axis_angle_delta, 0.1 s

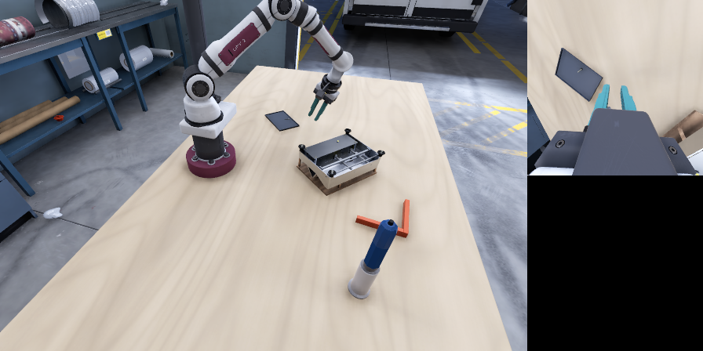R 305 315 74, -29 19 -94, 88 -34 -34, 20. Camera 400 -648 591, -23 71 -66, 95 30 0

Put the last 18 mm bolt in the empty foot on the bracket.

position: -0.9 0.5 -0.2; rotation: 0.11 -0.28 0.95 10.0
